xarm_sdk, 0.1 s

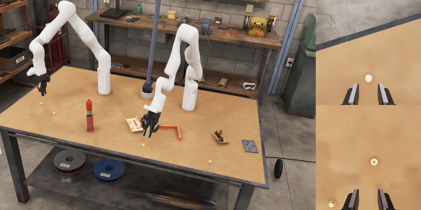R 390 -630 110, 0 1 -100, -96 -28 0, 28. L 558 148 73, 47 -17 -86, -34 -94 0, 28. Camera 1915 461 1125, -84 -16 -52, -23 97 8
right.set_servo_cartesian([390.3, -630.3, 109.7, -179.9, 0.8, -74.0])
right.set_gripper_position(275)
left.set_servo_cartesian([558.0, 147.8, 73.4, -179.7, -30.1, -20.2])
left.set_gripper_position(275)

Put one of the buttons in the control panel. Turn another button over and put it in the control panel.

right.set_servo_cartesian([388.0, -658.3, 89.7, -179.7, 0.1, -78.5])
right.set_gripper_position(270)
left.set_servo_cartesian([557.9, 147.1, 73.0, -179.8, -30.1, -20.3])
left.set_gripper_position(269)
